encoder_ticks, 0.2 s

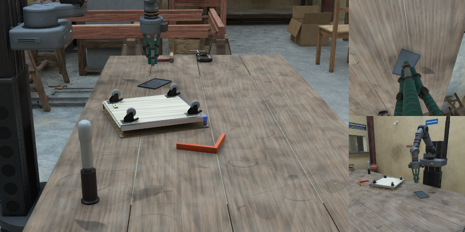R joints -39 42 36 120 7 28 32, 508 110 121, 0 10 -99, -82 -56 -6, 15. Torso joints 787. Base. Camera 608 -2133 649, 0 94 -33, 100 0 -1
1607,2523,2462,3415,2127,2364,2410,15,787,0,0,2048

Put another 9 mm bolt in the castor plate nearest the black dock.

1596,2457,2488,3359,2040,2391,2385,15,787,0,0,2048
